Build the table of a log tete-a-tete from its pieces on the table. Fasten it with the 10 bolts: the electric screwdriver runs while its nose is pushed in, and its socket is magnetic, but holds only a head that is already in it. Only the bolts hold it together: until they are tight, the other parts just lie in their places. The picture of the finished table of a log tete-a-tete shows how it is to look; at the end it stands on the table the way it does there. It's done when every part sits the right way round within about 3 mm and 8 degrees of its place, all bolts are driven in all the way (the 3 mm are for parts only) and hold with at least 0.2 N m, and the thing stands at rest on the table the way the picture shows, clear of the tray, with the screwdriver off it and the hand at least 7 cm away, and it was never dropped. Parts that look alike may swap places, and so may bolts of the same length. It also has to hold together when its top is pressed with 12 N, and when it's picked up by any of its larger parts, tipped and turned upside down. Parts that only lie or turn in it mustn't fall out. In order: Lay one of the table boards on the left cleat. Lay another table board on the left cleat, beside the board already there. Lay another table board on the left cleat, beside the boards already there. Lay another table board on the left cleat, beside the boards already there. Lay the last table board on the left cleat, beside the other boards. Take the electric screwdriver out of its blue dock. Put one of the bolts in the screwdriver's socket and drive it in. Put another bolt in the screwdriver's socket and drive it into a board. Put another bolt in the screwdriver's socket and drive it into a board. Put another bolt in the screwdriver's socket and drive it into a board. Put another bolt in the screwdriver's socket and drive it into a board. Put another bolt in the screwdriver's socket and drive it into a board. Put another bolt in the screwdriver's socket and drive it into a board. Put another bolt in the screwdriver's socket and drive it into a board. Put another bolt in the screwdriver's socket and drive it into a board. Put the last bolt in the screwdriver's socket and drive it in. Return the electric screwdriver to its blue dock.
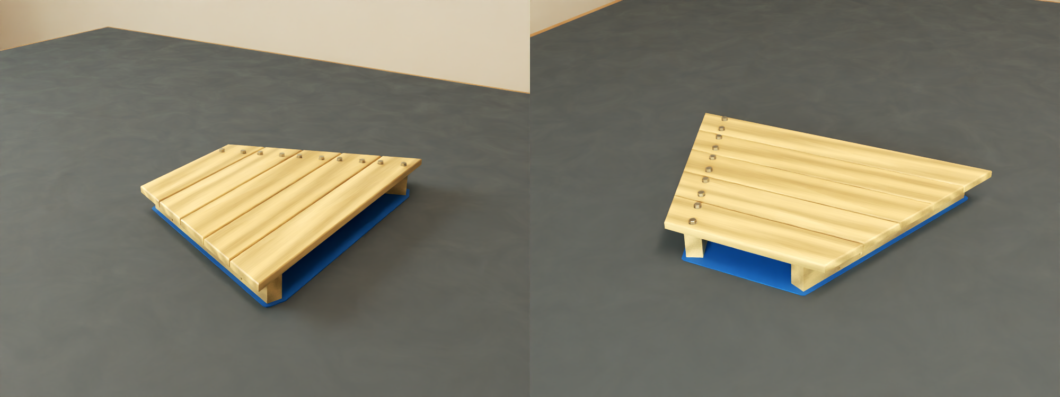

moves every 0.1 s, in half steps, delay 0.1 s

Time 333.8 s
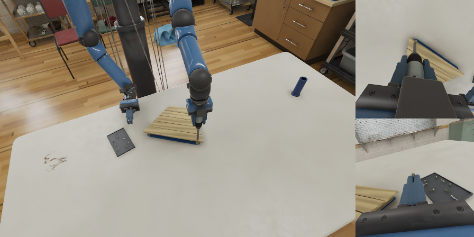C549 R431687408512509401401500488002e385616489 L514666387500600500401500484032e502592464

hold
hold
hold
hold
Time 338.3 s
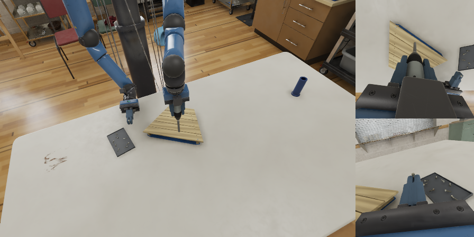C549 R431687408512509401401500488002e385616489 L490655392500600500401500484033e491599472

L407484528
L405484524
L403482525
L405480524
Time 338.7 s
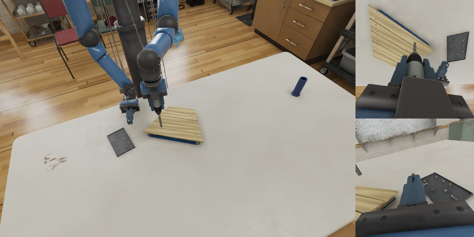C549 R431687408512509401401500488002e385616489 L469651398500600500401500484033e483602476

L407482526
L409480526
L413482526
L421488522
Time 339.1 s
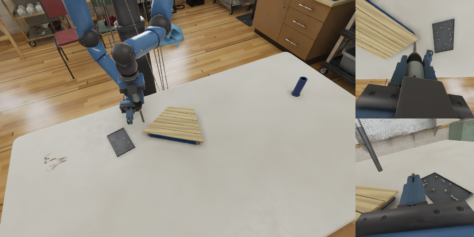C549 R431687408512509401401500488002e385616489 L447648404500600500401500484033e475601478

L437496515
L454500510
L472502507
L484502503
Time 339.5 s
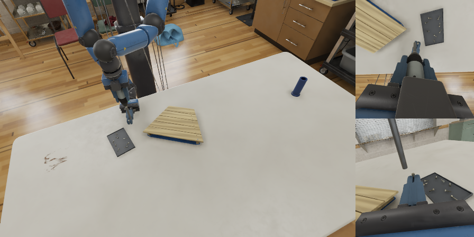C549 R431687408512509401401500488002e385616489 L433647408500600501401500484033e469599478

L494500500
L498498502
hold
hold
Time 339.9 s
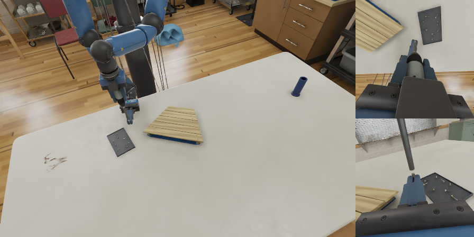C549 R431687408512509401401500488002e385616489 L431647408500600500401500484033e468599478

L500498500
hold
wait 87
L500500500
L500504502
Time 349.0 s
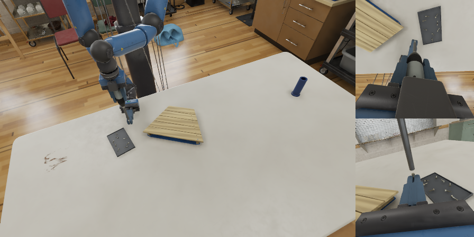C549 R431687408512509401401500488002e385616489 L431647408500600501401500484033e468599478

L500504502
L500504500
L500504500
L500504500
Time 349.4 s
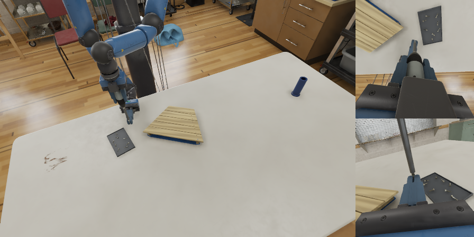C549 R431687408512509401401500488002e385616489 L431649408500600501401500484033e468599478

L500504502
L500502502
L500502502
L500504500
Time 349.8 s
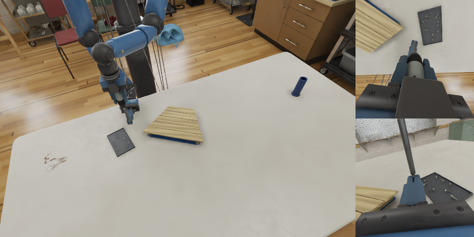C549 R431688408512509401401500488002e385616489 L431650408500600500401500484033e468599478

L500506500
L500508500
L500510500
L502510500
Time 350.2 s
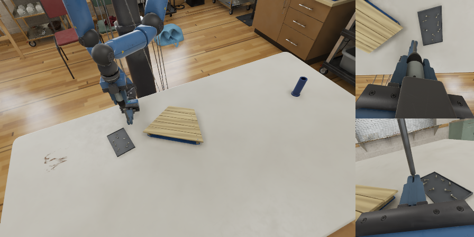C549 R431688408512510401401500488002e385616489 L431651408500600501401500484033e468599478

hold
hold
L500504504
L500502504
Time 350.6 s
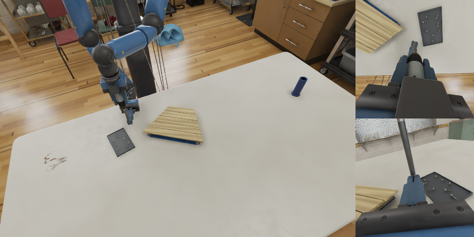C549 R431688408512510401401500488001e385616489 L431651408500600500401500484033e468599478

L500500504
hold
L498502502
hold
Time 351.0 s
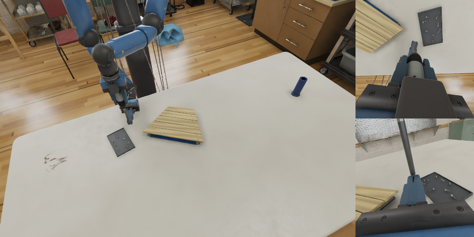C549 R431688408512510401401500488001e385616489 L431651408500600500401500484033e468599478

hold
L500502504
hold
hold
hold
